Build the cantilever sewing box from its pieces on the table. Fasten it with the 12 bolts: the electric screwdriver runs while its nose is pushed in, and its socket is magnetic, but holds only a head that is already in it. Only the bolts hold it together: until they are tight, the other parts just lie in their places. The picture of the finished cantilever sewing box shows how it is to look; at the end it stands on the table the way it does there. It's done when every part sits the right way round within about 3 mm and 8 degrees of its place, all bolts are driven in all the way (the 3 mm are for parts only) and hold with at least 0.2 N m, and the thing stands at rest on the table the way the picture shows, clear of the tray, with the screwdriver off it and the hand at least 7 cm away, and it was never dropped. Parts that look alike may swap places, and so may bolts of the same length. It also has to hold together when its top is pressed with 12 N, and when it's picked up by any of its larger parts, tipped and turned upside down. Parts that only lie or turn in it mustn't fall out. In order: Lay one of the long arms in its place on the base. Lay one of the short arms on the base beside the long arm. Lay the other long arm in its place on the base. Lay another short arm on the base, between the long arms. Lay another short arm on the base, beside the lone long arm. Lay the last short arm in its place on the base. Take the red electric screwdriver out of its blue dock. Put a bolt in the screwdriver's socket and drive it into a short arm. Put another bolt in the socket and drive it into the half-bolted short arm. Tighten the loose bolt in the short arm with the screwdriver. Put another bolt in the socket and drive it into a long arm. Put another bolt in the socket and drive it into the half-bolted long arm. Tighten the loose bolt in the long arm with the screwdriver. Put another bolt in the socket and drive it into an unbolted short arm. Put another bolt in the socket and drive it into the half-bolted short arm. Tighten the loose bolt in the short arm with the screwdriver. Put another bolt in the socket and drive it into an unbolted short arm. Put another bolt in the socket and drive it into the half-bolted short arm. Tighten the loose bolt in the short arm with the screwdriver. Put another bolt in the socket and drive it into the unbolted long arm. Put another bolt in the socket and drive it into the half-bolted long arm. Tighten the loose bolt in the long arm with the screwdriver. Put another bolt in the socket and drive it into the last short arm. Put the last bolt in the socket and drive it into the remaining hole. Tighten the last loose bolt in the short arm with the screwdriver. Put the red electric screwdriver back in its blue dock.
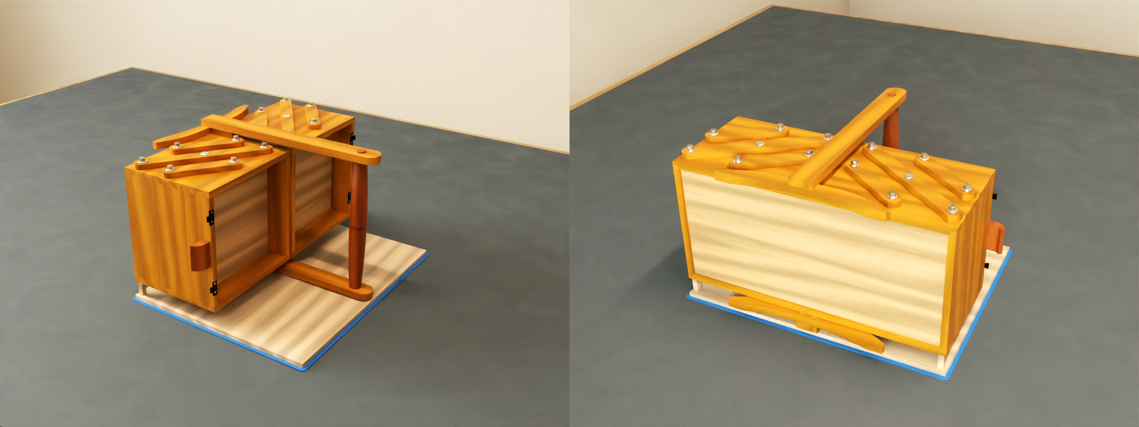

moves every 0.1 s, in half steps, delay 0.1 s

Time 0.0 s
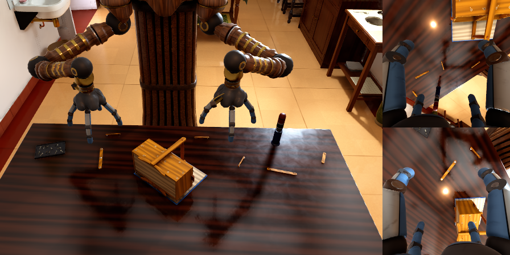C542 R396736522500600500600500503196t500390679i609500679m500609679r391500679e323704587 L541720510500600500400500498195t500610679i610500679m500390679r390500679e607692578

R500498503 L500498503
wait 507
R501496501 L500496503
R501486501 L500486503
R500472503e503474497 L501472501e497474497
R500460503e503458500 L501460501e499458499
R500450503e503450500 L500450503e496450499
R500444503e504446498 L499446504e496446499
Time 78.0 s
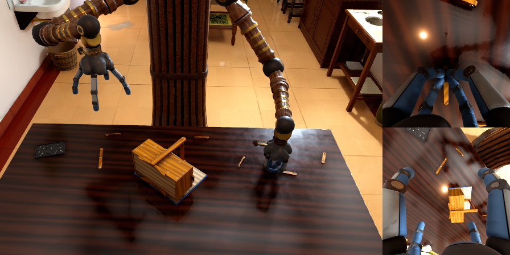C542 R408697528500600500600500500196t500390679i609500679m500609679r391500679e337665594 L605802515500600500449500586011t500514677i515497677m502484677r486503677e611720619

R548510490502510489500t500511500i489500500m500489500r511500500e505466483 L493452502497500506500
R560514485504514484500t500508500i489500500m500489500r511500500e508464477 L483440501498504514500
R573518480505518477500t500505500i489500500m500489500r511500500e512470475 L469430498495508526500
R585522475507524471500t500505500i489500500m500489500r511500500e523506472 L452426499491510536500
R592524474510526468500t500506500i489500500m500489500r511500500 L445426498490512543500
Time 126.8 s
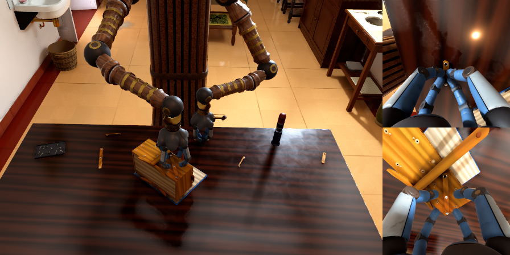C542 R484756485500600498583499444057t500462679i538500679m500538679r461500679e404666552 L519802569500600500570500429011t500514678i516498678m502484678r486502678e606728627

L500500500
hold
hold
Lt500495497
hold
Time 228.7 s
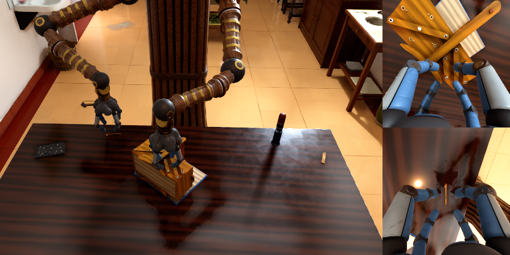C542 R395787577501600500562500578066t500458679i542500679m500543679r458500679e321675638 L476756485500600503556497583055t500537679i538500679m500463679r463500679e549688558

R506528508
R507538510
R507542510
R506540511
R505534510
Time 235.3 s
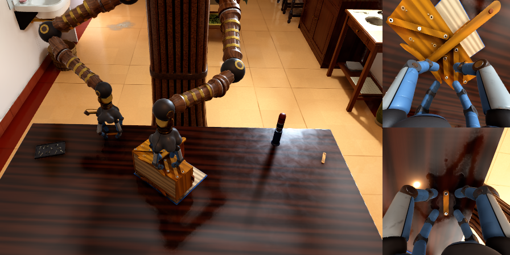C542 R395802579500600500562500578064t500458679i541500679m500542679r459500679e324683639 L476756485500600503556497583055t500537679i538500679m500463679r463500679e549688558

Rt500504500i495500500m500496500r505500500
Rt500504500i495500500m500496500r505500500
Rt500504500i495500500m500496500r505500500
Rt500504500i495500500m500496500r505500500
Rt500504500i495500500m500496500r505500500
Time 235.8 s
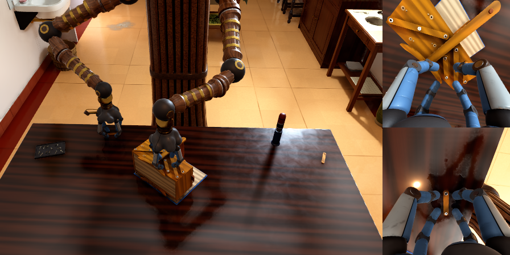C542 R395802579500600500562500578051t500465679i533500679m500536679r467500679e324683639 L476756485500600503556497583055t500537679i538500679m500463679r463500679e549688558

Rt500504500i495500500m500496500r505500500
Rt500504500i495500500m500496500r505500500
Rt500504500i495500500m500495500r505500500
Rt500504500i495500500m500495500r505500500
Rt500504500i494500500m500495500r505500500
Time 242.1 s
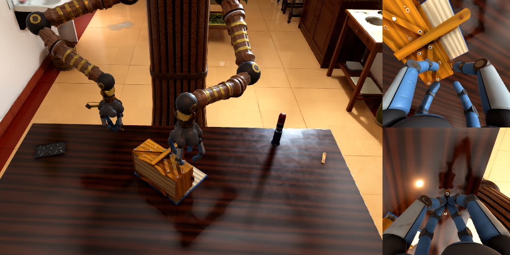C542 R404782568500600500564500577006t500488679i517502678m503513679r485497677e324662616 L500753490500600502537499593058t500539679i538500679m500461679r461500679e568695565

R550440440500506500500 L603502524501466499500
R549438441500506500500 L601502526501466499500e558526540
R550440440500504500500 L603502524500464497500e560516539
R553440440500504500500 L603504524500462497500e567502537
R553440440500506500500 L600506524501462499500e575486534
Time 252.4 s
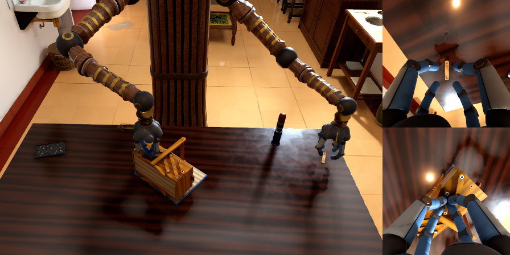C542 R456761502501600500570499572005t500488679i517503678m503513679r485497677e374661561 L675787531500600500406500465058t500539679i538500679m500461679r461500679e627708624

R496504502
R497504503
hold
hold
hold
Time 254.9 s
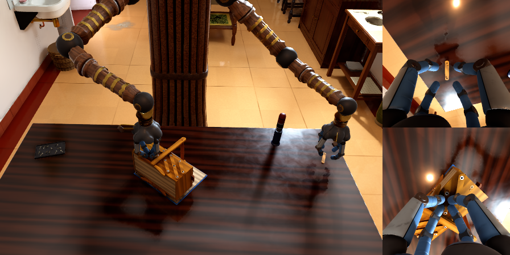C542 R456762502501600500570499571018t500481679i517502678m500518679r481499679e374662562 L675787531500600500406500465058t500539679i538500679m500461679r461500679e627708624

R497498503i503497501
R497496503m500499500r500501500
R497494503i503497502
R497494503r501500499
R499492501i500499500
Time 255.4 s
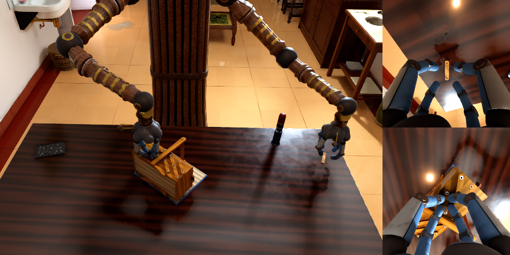C542 R456762502501600500570499571019t500481679i521499680m500519679r480501680e374662562 L675787531500600500406500465058t500539679i538500679m500461679r461500679e627708624

R500490503i498501499r502499499
R500486503t500501500r501499500
R497484503t500495500i504502499m500506500r495499500
R496480502t500493500i506501500m500508500r492500501
R496480502t500496500i504500500m500505500r495500500
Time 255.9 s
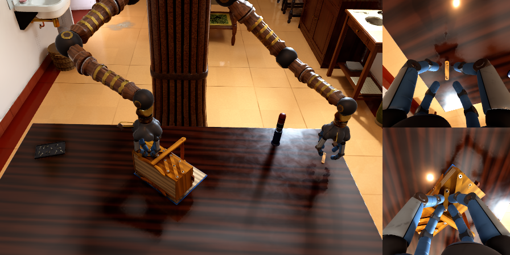C542 R456758502501600500570499571023t500478679i521500679m500521679r479500679e373660562 L675787531500600500406500465058t500539679i538500679m500461679r461500679e627708624

R497482503t500493500i507500500m500508500r493500500
R499488501t500491500i509500500m500509500r491500500e504492496
R499494501
Rm500505500
hold
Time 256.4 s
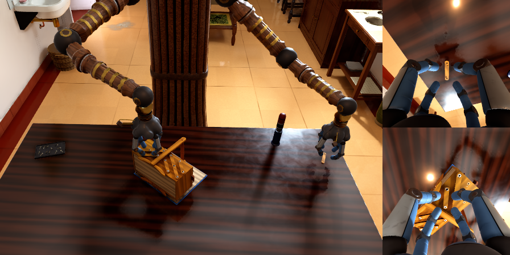C542 R456755502501600500570499571046t500467679i532500679m500532679r467500679e373658561 L675787531500600500406500465058t500539679i538500679m500461679r461500679e627708624

Ri501500500
hold
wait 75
L497506503
L496522502
L496534502
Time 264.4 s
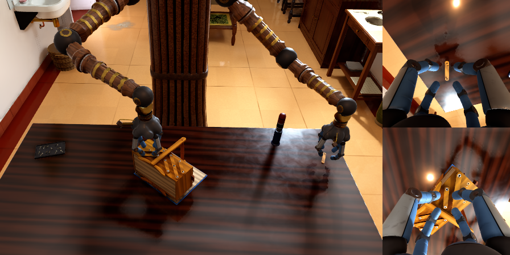C542 R456755502501600500570499571048t500466679i534500679m500534679r466500679e373658561 L675789531500600500406500465058t500539679i538500679m500461679r461500679e626708624

L494540503501498499500
L496540504
L497536503e492494482
L497524503
L499514501
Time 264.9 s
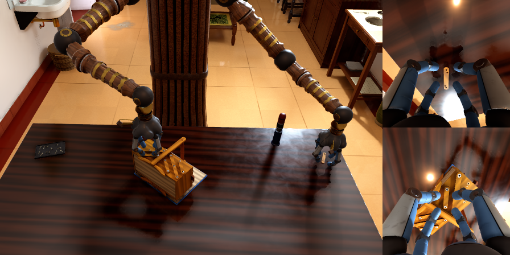C542 R456755502501600500570499571048t500466679i534500679m500534679r466500679e373658561 L675800531500600501407500464058t500539679i538500679m500461679r461500679e624709621

L497508503
L499502501
hold
hold
hold
hold
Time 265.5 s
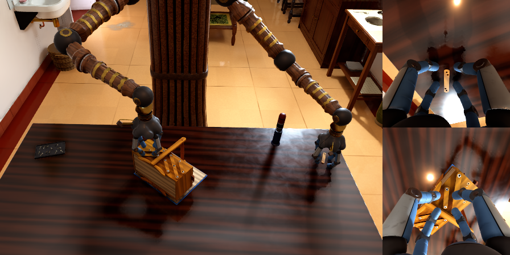C542 R456755502501600500570499571048t500466679i534500679m500534679r466500679e373658561 L675802531500600501407501464058t500539679i538500679m500461679r461500679e623709620

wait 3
L497498503
L497500503
Li499500500m500501500r501500500
Lt500496500i495500500m500505500r505500500
hold
Lt500496500i495500500m500505500r505500500
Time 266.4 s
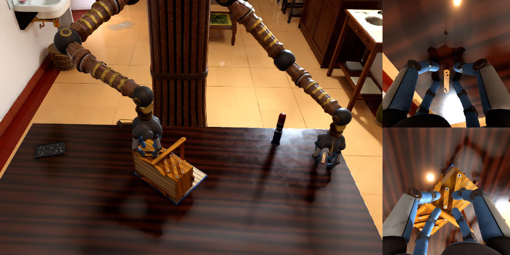C542 R456755502501600500570499571048t500466679i534500679m500534679r466500679e373658561 L675802531500600500407501464053t500537679i537500679m500464679r463500679e623709620

Lt500496500i494500500m500505500r505500500
Lt500496500i494500500m500505500r505500500
Lt500496501i494500500m500505500r505500500
Lt500496501i494500500m500506500r506500500
Lt500495500i493500499m500506500r506500500
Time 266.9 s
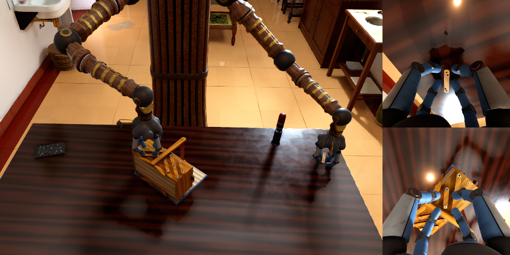C542 R456755502501600500570499571048t500466679i534500679m500534679r466500679e373658561 L675802531501600500407501464040t500530679i531500680m500471679r471500679e623709620

Lt500494500i493500499m500506500r506500500
Lt500494499i493500499m500506499r506500499
Lt500494500i494500500m500506500r506500500
L500500503t500494500i495500500m500506500r506500500
Lt500495500i495500500m500501500r501500500
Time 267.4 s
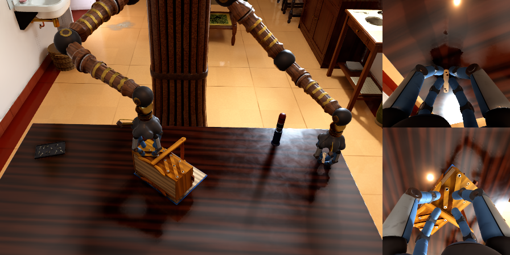C542 R456755502501600500570499571048t500466679i534500679m500534679r466500679e373658561 L675802531500600501407500464023t500522679i522500679m500479679r479500679e623709620

R499498501 L499500501t500499499i494500499
L499500501t500496497i495500497m500506497r506500497
Lt500494496i493501495m500511495r510500495
Lt500494497i494501496m499509496r510499496
Li496502498r507498497
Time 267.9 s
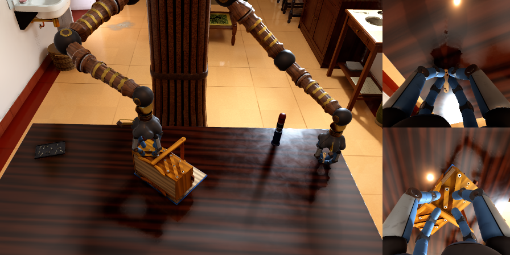C542 R456755502501600500570499571048t500466679i534500679m500534679r466500679e373658561 L675802531500600501407501464015t500519678i516499677m502484677r483502678e623709620

Li496502498m497505498
Li495503498
Lm496505498
Lt500497499i494503497m496506497r506498497
Lt500496499i493504496m496507496
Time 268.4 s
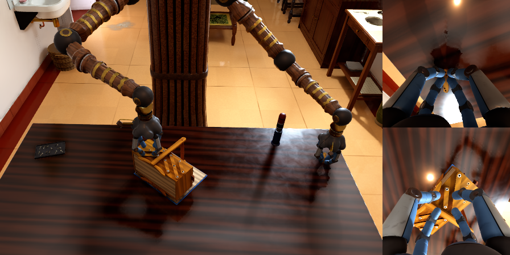C542 R456755502501600500570499571048t500466679i534500679m500534679r466500679e373658561 L675802531500600501407501464013t500517677i516499678m502484678r485501677e623709620

Lm495507496r506497497
L497498503
hold
Lr505497498
Li492505496
hold
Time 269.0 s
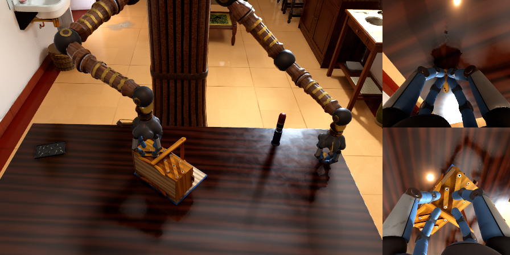C542 R456755502501600500570499571048t500466679i534500679m500534679r466500679e373658561 L675802531500600501407501464012t500516677i517498678m502484678r485501677e623709620

Lm494507496r505496498
Le390562431
Lt501497498i492506495
hold
Lt501498499i494504496m496506496r504497498
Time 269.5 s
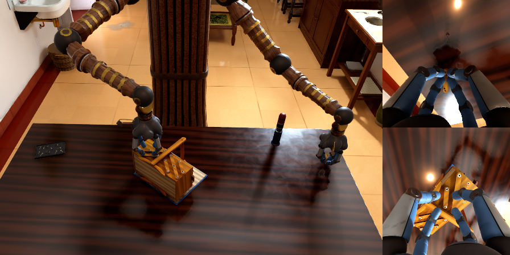C542 R456755502501600500570499571048t500466679i534500679m500534679r466500679e373657561 L675799527501600498406500465012t500516677i516499678m502484678r485501677e618712616

L493516526504498501500t500499500i498502499m498502499r501499499
L493502510t500501500i501500500m500499500r499500500
Lt500501500i501500500
L497496503
L499492501t500501500i501500500m499499500r499500500
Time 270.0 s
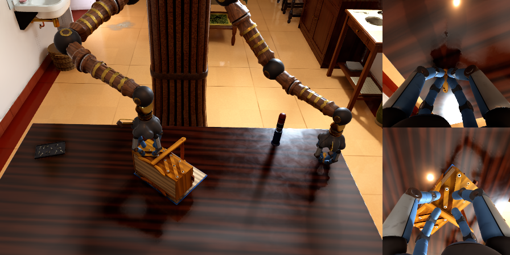C542 R456755502501600500570499571048t500466679i534500679m500534679r466500679e373657561 L674802531500600500407500464014t500517677i518498678m503483678r485501677e609718613

L499486501t500502500i502500500m499497500r497500500
L497474503t500509501i509501501m498490500r490499501
L497466503t500504501i504501501m498495501r495499501
L499462501t500507501i507501501m499492501r492499502
L499466501t500510500i510501500m499490500r489500501
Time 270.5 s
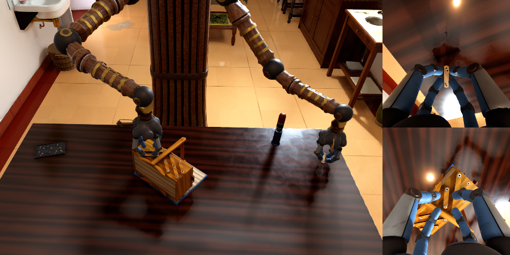C542 R456755502501600500570499571048t500466679i534500679m500534679r466500679e373657561 L674796531500600500407500464028t500523678i524499679m501476679r478500678e609719614

L499476501t500515501i515501500m499486500r484500501
L499484501
hold
hold
L497496503
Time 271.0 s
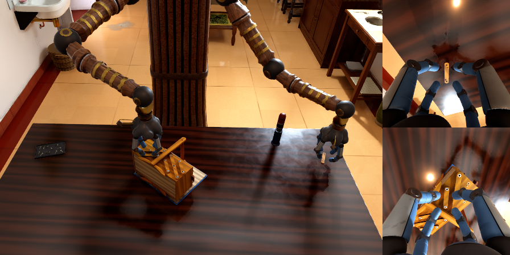C542 R456755502501600500570499571048t500466679i534500679m500534679r466500679e373657561 L675792531500600500407500464057t500539679i538500679m500462679r462500679e610718614

hold
hold
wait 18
L496510502
L494526500
L494534500
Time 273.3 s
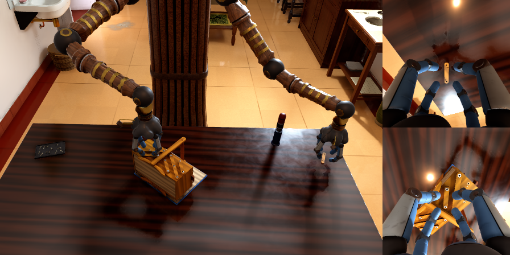C542 R456755502501600500570499571048t500466679i534500679m500534679r466500679e373657561 L674793531500600500407500464057t500539679i539500679m500462679r461500679e610718614

L496532502497498500500
L497526503
L497516503499500499500
L499506501
hold
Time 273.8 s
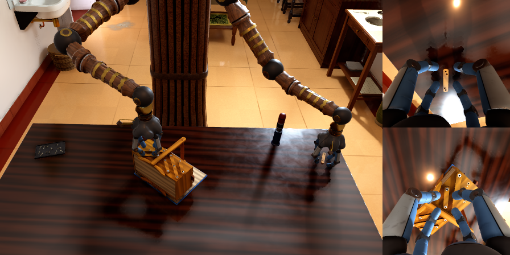C542 R456755502501600500570499571048t500466679i534500679m500534679r466500679e373657561 L674801531500600499407499463057t500539679i539500679m500462679r461500679e609719613

hold
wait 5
L497498503
L497500503
hold
L499500501t500497500i498500500m500502500r503500500
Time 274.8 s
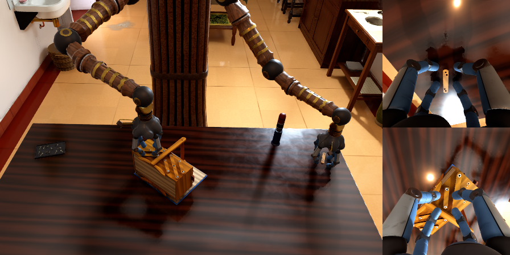C542 R456755502501600500570499571048t500466679i534500679m500534679r466500679e373657561 L674802531500600499407500463057t500539679i539500679m500462679r461500679e608719613

Lt500494500i495500500m500505500r505500500
Lt500494499
Lt500494499i495500500m500505500r506500499
Lt500494500i495500500m500505500r507500499
Li495500500m500505500
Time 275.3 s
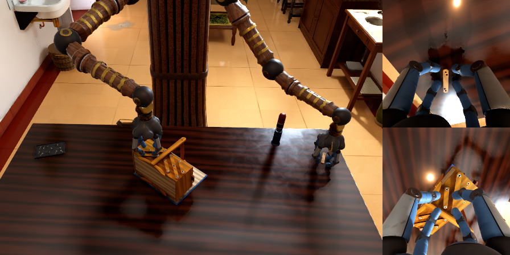C542 R456755502501600500570499571048t500466679i534500679m500534679r466500679e373657561 L674802531500600500407500463044t500531679i533500679m500467679r465500679e609719612

Lt500495500i495500500m500505500r505500500
L497498503t500495500i495500500m501505500r505500500
Lt500495500i495500500m501506500r505500500
Lt500495500i495500500m500506500r505500500
L496500502t500495500i494500500m500506500r505500500
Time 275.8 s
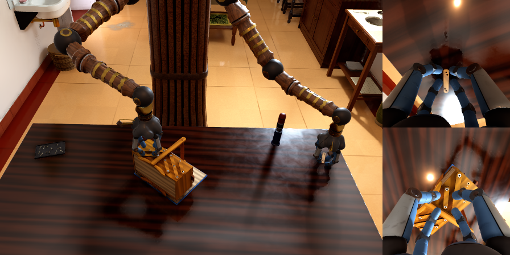C542 R456755502501600500570499571048t500466679i534500679m500534679r466500679e373657561 L674802531500600499407500463030t500523679i526500679m500473679r473500679e608719613

L496500502t500495500i494500500m500507499r505500500
Lt500495500i494500500m500507499r505500500
Lt500499500i499500499m500507499r505500500
L497498503i500501499m500501499r506500499
Lt500497498i495501498m500503498r503500498
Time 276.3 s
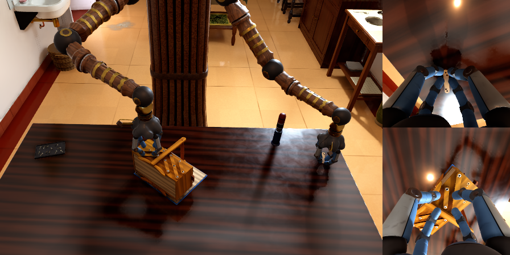C542 R456755502501600500570499571048t500466679i534500679m500534679r466500679e373657561 L674802531500600499407500463019t500518680i521499679m500480680r479500679e608719613

L497500503t500493497i490501496m499507496r505499497
Lt500493497i489501496m499509496r505499497
Li491502496m499507497
L497500503i493502497m499506497r505499497
Lt500497498i492502496m499507496r506499496
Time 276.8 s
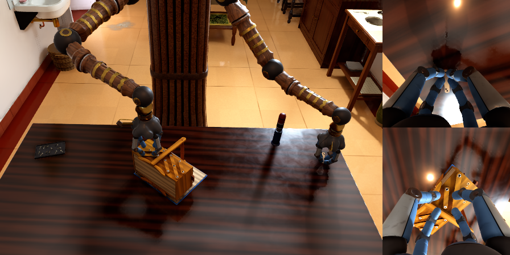C542 R456755502501600500570499571048t500466679i534500679m500534679r466500679e373657561 L674802531500600499407500463010t500513677i517498678m501483678r482501678e608719613

Lr507499496
hold
Lr506498497
hold
Le454504452
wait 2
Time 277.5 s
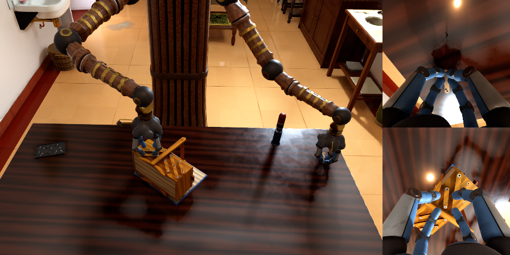C542 R456755502501600500570499571048t500466679i534500679m500534679r466500679e373657561 L674801531500600499407500463010t500513677i516498678m501484677r483502677e606719611

hold
hold
hold
hold
hold
